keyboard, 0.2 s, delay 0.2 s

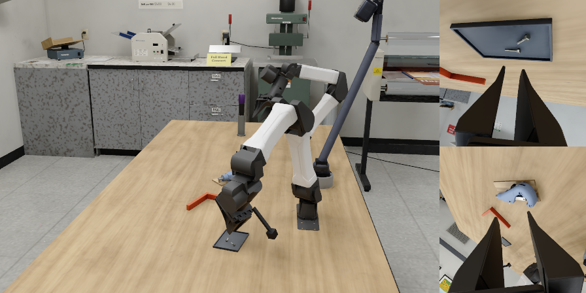R 161 482 1965, -46 79 -41, 76 59 28, 33. L 37 643 1237, -39 77 50, -73 7 -68, 19. Camera 693, 0 30 95, 100 0 0

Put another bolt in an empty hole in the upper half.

L> d3 f2 s3 e1 j1
